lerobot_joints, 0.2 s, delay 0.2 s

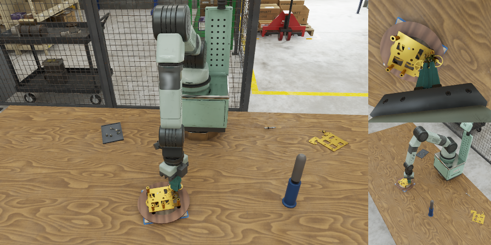R joints 5 50 2 114 -5 16 -56, 428 -59 60, 0 0 -100, -84 55 0, 4. Camera 1105 63 806, -82 -10 -57, -10 99 -3
{"j1.pos": 5.4, "j2.pos": 50.2, "j3.pos": 1.9, "j4.pos": 114.1, "j5.pos": -5.3, "j6.pos": 15.7, "j7.pos": -56.0, "grip.pos": 4}

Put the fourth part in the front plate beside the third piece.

{"j1.pos": 5.9, "j2.pos": 50.7, "j3.pos": 2.3, "j4.pos": 113.7, "j5.pos": -5.3, "j6.pos": 16.1, "j7.pos": -56.3, "grip.pos": 0}
